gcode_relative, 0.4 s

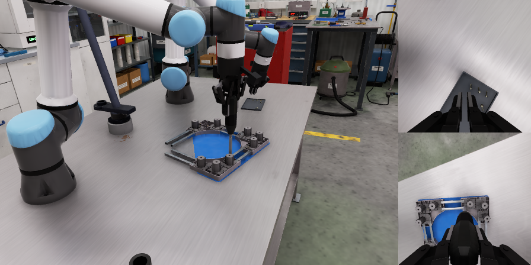R 519 -98 965, -1 1 -100, -34 -94 -1, 34. L 435 494 829, -27 15 -95, 80 59 -13, 8. Camera 791 -895 1283, -39 81 -43, 91 41 -4

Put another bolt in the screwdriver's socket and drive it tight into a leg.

T1 G91 G1 X0.1 Y0.4 Z-1.9 A0.0 B0.0 C0.0 S24.6
T2 G91 G1 X-8.8 Y20.3 Z-22.2 A5.2 B-4.4 C6.7 S9.2
